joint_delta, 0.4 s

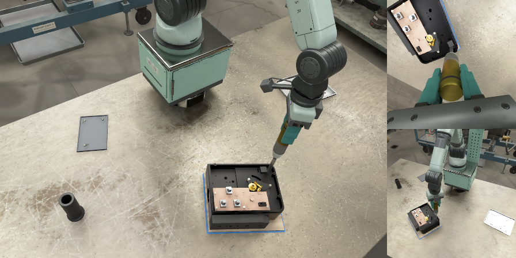R joints -10 29 -6 109 2 38 -42, 466 3 244, 7 -2 -100, -70 71 -7, 33. Camera 662 -489 829, -46 40 -80, 57 82 8

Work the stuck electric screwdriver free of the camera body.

R496499497503496494504467
